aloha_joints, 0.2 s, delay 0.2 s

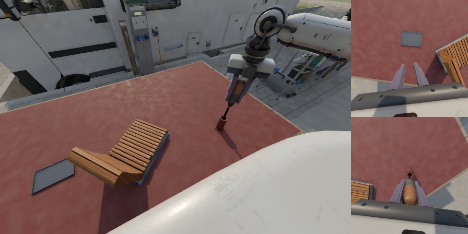R joints 130 80 -123 110 -81 95 73, 383 -417 219, -1 0 -100, -71 -71 0, 33. L joints 75 73 -52 113 -85 113 59, 381 374 258, 0 0 -100, 34 -94 0, 32. Torso joints 348. Base. Head -25 50. Camera 140 -33 553, 58 -27 -77, -42 -91 0
[1.308, 1.275, -0.911, 1.964, -1.481, 1.976, 1.027, 0.25, 2.272, 1.390, -2.139, 1.915, -1.414, 1.650, 1.281, 0.26, 0.348, 0.000, 0.000, 0.000, -0.438, 0.872]

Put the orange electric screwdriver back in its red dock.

[1.307, 1.276, -0.911, 1.964, -1.482, 1.976, 1.027, 0.25, 2.261, 1.395, -2.142, 1.918, -1.429, 1.641, 1.289, 0.00, 0.349, 0.000, 0.000, 0.000, -0.437, 0.872]
